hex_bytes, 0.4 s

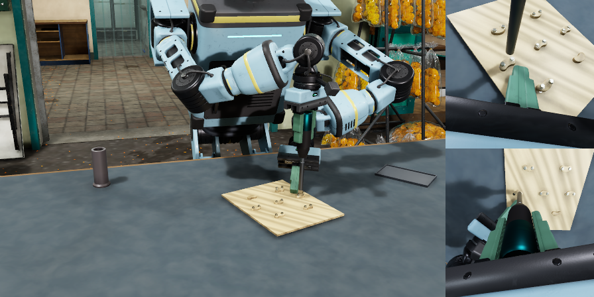R 198 338 1082, -1 100 0, -72 0 -70, 35. L 188 491 1114, -22 58 -79, -96 0 27, 0. Base. Camera 513, 0 32 95, 100 0 0

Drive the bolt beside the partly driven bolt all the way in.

80F7F47EE800800800C5E800800800800800800FFF800800800
